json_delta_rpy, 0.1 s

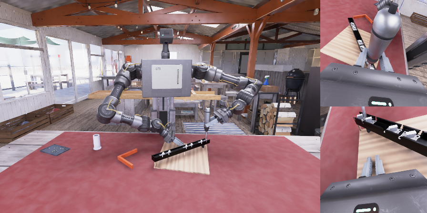R 349 64 21, 21 79 -58, 97 -25 0, 11. L 385 207 169, -8 -87 -48, -100 9 0, 35. Base. Camera 1359 -188 527, -96 11 -24, 11 99 0

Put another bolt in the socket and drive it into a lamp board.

{"left": {"grip": 0.00}}
